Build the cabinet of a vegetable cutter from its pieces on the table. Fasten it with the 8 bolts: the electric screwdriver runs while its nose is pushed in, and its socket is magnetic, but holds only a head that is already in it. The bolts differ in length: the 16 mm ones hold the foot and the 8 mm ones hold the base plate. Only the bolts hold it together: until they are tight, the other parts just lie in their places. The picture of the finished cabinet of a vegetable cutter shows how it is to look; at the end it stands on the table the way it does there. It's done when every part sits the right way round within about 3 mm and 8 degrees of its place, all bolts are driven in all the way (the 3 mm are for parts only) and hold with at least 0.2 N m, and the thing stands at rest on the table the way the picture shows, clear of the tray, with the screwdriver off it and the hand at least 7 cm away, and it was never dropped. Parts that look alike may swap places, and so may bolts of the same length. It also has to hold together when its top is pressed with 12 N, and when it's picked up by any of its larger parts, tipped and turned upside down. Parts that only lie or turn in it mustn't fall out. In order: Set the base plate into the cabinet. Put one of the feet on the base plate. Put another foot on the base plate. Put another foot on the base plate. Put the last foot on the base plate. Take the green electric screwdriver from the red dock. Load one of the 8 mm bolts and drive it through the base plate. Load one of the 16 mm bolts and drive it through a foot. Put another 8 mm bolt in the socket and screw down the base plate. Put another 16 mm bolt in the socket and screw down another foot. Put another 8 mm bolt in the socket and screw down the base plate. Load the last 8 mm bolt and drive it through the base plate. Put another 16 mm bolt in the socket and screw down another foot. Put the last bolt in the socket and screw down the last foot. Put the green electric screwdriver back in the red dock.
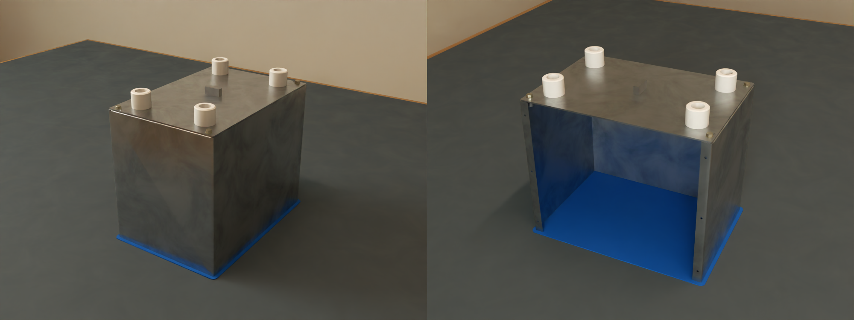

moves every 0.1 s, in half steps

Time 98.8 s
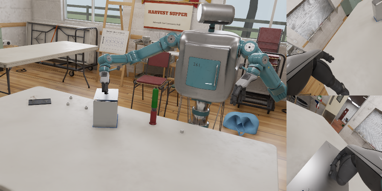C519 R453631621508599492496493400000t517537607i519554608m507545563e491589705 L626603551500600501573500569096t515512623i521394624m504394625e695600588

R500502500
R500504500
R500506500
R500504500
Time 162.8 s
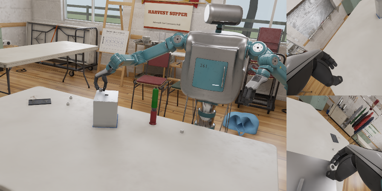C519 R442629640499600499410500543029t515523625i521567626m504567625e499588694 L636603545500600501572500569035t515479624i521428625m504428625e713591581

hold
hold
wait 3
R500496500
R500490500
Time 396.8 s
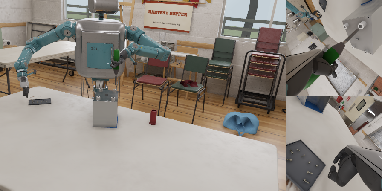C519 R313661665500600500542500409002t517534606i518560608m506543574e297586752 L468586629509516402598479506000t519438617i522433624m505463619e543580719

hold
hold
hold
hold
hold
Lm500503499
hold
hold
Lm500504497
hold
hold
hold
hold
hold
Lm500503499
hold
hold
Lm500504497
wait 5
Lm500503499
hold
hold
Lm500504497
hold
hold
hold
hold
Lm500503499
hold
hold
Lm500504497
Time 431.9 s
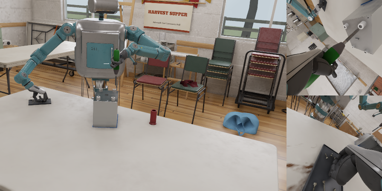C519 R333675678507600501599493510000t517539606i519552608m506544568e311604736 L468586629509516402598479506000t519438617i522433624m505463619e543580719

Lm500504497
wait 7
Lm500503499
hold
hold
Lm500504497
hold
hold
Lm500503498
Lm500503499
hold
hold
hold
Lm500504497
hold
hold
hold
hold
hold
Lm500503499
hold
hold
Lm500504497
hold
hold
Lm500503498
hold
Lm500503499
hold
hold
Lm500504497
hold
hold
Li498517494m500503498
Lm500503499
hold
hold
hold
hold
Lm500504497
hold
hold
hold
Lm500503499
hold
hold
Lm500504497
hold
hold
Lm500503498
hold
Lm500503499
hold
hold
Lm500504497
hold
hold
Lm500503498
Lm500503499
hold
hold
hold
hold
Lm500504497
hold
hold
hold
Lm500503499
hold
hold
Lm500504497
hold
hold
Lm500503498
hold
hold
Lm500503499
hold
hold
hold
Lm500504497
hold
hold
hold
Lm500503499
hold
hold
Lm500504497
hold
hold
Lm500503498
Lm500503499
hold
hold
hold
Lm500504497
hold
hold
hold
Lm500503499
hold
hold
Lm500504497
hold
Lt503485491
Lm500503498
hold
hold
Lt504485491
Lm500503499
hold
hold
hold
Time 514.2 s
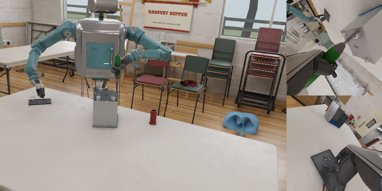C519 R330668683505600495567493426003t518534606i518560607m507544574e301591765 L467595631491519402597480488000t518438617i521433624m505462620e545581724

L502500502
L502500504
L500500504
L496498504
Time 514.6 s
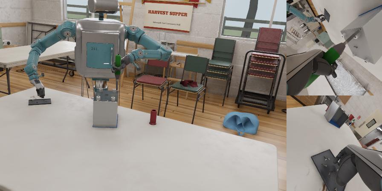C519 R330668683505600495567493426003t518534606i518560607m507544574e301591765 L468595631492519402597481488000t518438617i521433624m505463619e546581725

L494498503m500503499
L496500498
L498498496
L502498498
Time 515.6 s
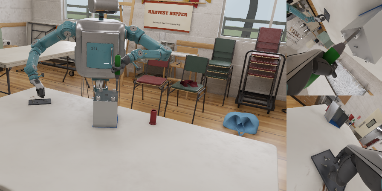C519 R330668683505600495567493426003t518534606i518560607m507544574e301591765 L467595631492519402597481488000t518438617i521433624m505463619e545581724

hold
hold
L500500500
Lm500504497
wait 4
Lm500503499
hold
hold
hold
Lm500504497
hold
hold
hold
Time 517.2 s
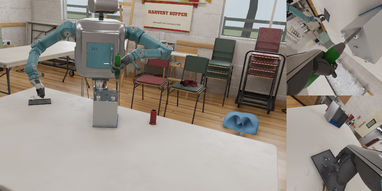C519 R330668683505600495567493426003t518534606i518560607m507544574e301591765 L467595631492519402597481488000t518438617i521433624m505462620e546578724

hold
Lm500503499
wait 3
L500500502m500504497
hold
L500498502
hold
L500498500
Lm500503499
L500498502
hold
L498500502
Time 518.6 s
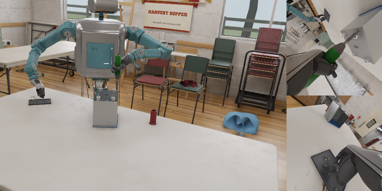C519 R330668683505600495567493426003t518534606i518560607m507544574e301591765 L468595631492519402597480488000t518438617i521433624m505462620e546578724

L496500502m500504497
L496500500
L498498498
L500498496
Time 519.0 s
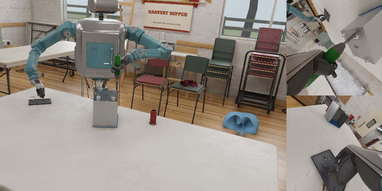C519 R330668683505600495567493426003t518534606i518560607m507544574e301591765 L467595631492520402597480488000t518438617i521433624m505463619e546578724

L502500498
L504500502m500503499
L504500504
L502500504
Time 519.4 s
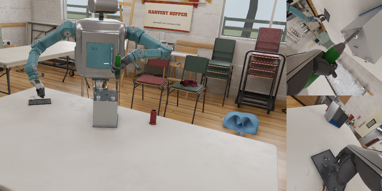C519 R330668683505600495567493426003t518534606i518560607m507544574e301591765 L468595631492520402597481488000t518438617i521433624m505462620e546578724

L498500504
L496498502m500504497
L494498501
L496498498
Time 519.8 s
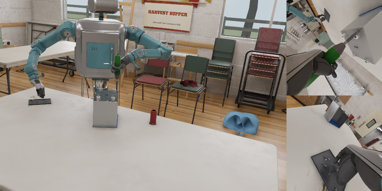C519 R330668683505600495567493426003t518534606i518560607m507544574e301591765 L467595631492520402597480488000t518438617i521433624m505463619e546578724

L500500496
L502498496m500503499
L502498500
L502498502
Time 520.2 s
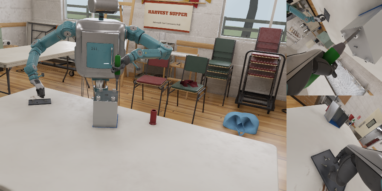C519 R330668683505600495567493426003t518534606i518560607m507544574e301591765 L467595631492519402597480488000t518438617i521433624m505462620e546578723

hold
Lm500504497
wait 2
Le506480495
hold
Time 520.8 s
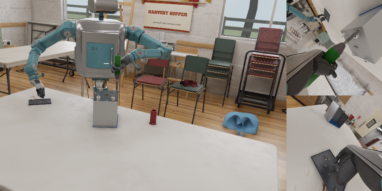C519 R330668683505600495567493426003t518534606i518560607m507544574e301591765 L467595631492519402597481488000t518438617i521433624m505463619e546576723

hold
L502500502
Lm500503499
hold
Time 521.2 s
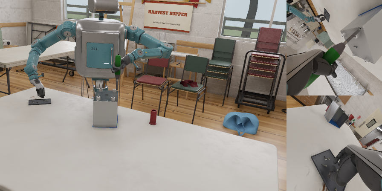C519 R330668683505600495567493426003t518534606i518560607m507544574e301591765 L468595631492519402597481488000t518438617i521433624m505463619e547575723

hold
hold
Lm500504497
hold
hold
hold
hold
Lm500503499
hold
hold
hold
Lm500504497
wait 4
L498500502m500503499
hold
hold
hold
Lm500504497
L500498502
hold
L498500502
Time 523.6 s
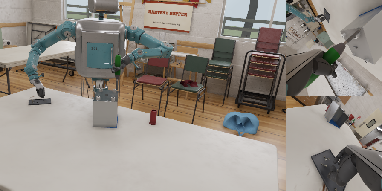C519 R330668683505600495567493426003t518534606i518560607m507544574e301591765 L468595631492520402597480488000t518438617i521433624m505463619e547575723

hold
L496500500m500503499
L498498498
L500500496
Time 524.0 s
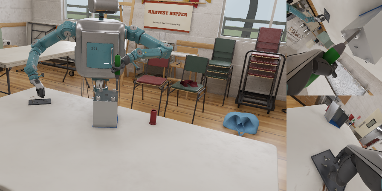C519 R330668683505600495567493426003t518534606i518560607m507544574e301591765 L467595631492520402597480488000t518438617i521433624m505462620e547576723

L504500498
Lm500504497
L504500504
hold
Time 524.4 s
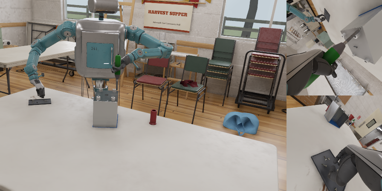C519 R330668683505600495567493426003t518534606i518560607m507544574e301591765 L468595631492520402597481488000t518438617i521433624m505463619e547575723

L498500504
L496500502
L494500501
L496500498m500503499
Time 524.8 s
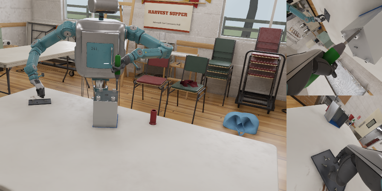C519 R330668683505600495567493426003t518534606i518560607m507544574e301591765 L467595632492520402597481488000t518438617i521433624m505463619e547576723

L500498496
L502498496
L504498498
L504498502m500504497
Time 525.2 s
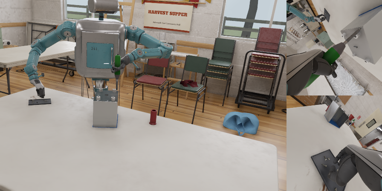C519 R330668683505600495567493426003t518534606i518560607m507544574e301591765 L467595631492520402597481488000t518438617i521433624m505462620e547575723

L502498504
hold
hold
L500500502
hold
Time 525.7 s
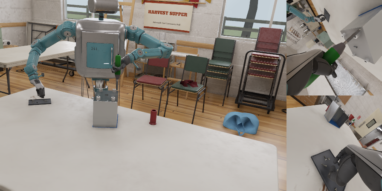C519 R330668683505600495567493426003t518534606i518560607m507544574e301591765 L468595631492519402597481488000t518438617i521433624m505463619e547575723

Lm500503499
Le504486496
hold
hold
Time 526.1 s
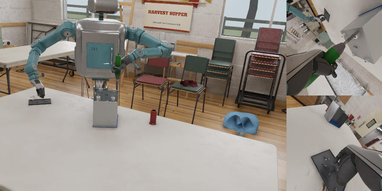C519 R330668683505600495567493426003t518534606i518560607m507544574e301591765 L468595631492519402597480488000t518438617i521433624m505462620e547574723

Lm500504497
hold
hold
hold
Lm500503499
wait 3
L498498500m500504497
L498494500
hold
hold
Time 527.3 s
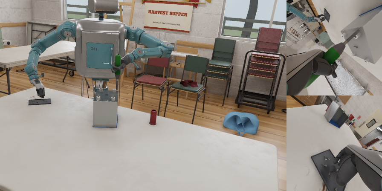C519 R330668683505600495567493426003t518534606i518560607m507544574e301591765 L468595631492520402597480488000t518438617i521433624m505463619e547574723

hold
Lm500503499
hold
hold
hold
Lm500504497
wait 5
Lm500503499
hold
hold
hold
Lm500504497
hold
hold
hold
hold
Lm500503499
hold
hold
hold
Lm500504497
hold
hold
hold
hold
Lm500503499
hold
hold
hold
Lm500504497
hold
hold
hold
hold
Lm500503499
hold
hold
hold
Lm500504497
hold
hold
hold
Lm500503499
hold
hold
hold
Lm500504497
hold
hold
hold
hold
Lm500503499
hold
hold
hold
Lm500504497
hold
hold
hold
hold
Lm500503499
hold
L500500500
L498502500t503485491
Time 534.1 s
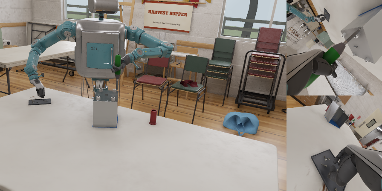C519 R330668683505600495567493426003t518534606i518560607m507544574e301591765 L468595631492519402597480488000t518438617i521433624m505462620e547574723

Lm500504497
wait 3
L500500502m500503499
L498500502
L498500500
L498500498
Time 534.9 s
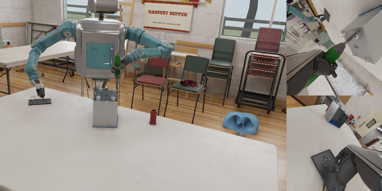C519 R330668683505600495567493426003t518534606i518560607m507544574e301591765 L467595631492519402597480488000t518438617i521433624m505462620e547574723

Lm500504497
L502498498
Lt504485491
L504498502
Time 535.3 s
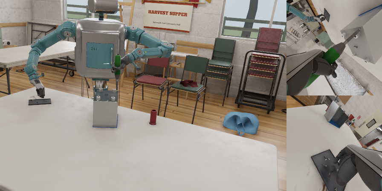C519 R330668683505600495567493426003t518534606i518560607m507544574e301591765 L467595631492520402597480488000t518438617i521433624m505463619e547574722

L502500504
L501500506
L496500504m500503499
L494498503
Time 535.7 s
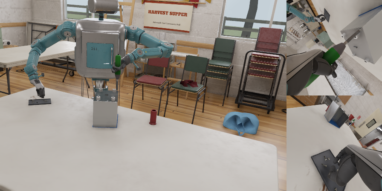C519 R330668683505600495567493426003t518534606i518560607m507544574e301591765 L468595631492519402597480488000t518438617i521433624m505463619e547574723

L494500499
L496498496
L502498496m500504497
L506498495
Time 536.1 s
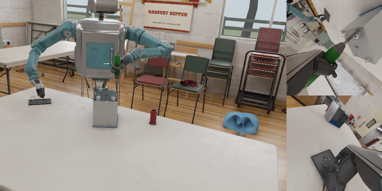C519 R330668683505600495567493426003t518534606i518560607m507544574e301591765 L467595631492520402597480488000t518438617i521433624m505462620e547574722

L506498499
L504498504
L501498506
L496498504m500503499
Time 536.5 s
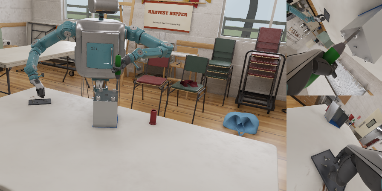C519 R330668683505600495567493426003t518534606i518560607m507544574e301591765 L468595631492519402597480488000t518438617i521433624m505463619e547574723

hold
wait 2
Lm500504497
hold
Le502490498
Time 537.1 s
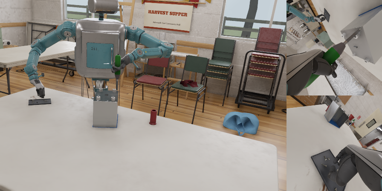C519 R330668683505600495567493426003t518534606i518560607m507544574e301591765 L467595631492519402597480488000t518438617i521433624m505463619e547574723

hold
Lm500503499
hold
hold
hold
Lm500504497
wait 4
Lm500503499
hold
hold
L498500502
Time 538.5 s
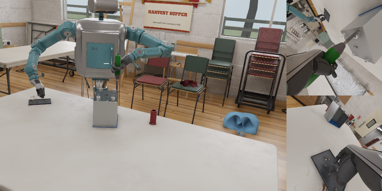C519 R330668683505600495567493426003t518534606i518560607m507544574e301591765 L467595631492519402597480488000t518438617i521433624m505462620e547573723

Lm500504497
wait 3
Lm500503499
hold
hold
L498500500
Lm500504497
hold
L500498502
hold
L498498502
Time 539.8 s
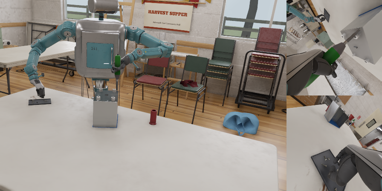C519 R330668683505600495567493426003t518534606i518560607m507544574e301591765 L467595631492519402597480488000t518438617i521433624m505463619e547574723

L496500500m500503499
L498500498
L502498498
L502498500
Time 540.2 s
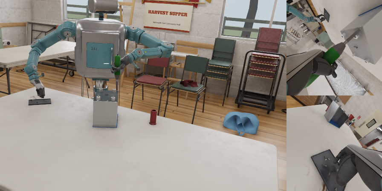C519 R330668683505600495567493426003t518534606i518560607m507544574e301591765 L467596631492519402597480488000t518438617i521433624m505462620e547574722

L504498502m500504497
L502500504
L500498504
L496498504
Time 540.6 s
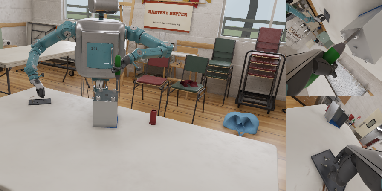C519 R330668683505600495567493426003t518534606i518560607m507544574e301591765 L468596631492519402597480488000t518438617i521433624m505463619e547574723

L494500503m500503499
L494500501
L498498496
L500498496
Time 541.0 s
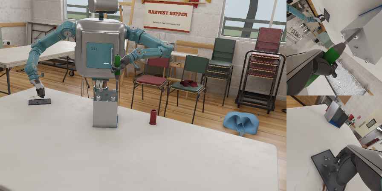C519 R330668683505600495567493426003t518534606i518560607m507544574e301591765 L467596631492519402597480488000t518438617i521433624m505462620e547574722

L502500498m500504497
L504500500i500516495
L506498503
L503498506
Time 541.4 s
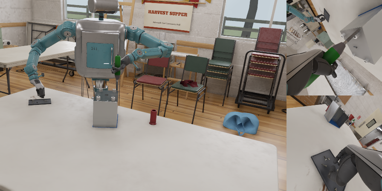C519 R330668683505600495567493426003t518534606i518560607m507544574e301591765 L468596631492519402597480488000t519438617i523433624m505463619e547573723

L499498506i498515495m500503499
L496500502
L496500500
Lm500504497
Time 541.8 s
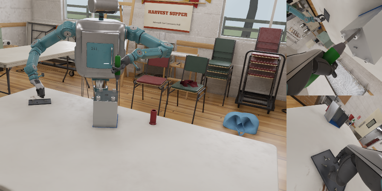C519 R330668683505600495567493426003t518534606i518560607m507544574e301591765 L467596632492519402597481488000t519438617i523433624m505462620e547574723

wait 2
Lm500503499
Le502490496
hold
Lm500504497
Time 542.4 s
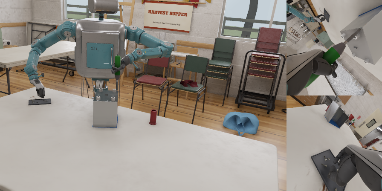C519 R330668683505600495567493426003t518534606i518560607m507544574e301591765 L467596631492519402597480488000t519438617i523433624m505462620e547573722

hold
hold
Lm500503499
hold
hold
Lm500504497
hold
hold
Li498516495
Lm500503499
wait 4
Lm500504497
hold
hold
hold
Lm500503499
hold
hold
hold
Lm500504497
hold
hold
Lm500503499
hold
hold
Lm500504497
hold
hold
Lm500503499
hold
hold
Lm500504497
hold
hold
hold
Lm500503499
hold
Li498516494
hold
hold
Lm500504497
hold
hold
hold
Lm500503499
hold
hold
hold
Lm500504497
hold
hold
hold
Lm500503499
L498498500
hold
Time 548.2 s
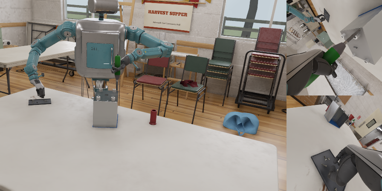C519 R330668683505600495567493426003t518534606i518560607m507544574e301591765 L467596631492519402597480488000t518438617i521433624m505462620e547573722

L496500498
Lm500504497
hold
hold
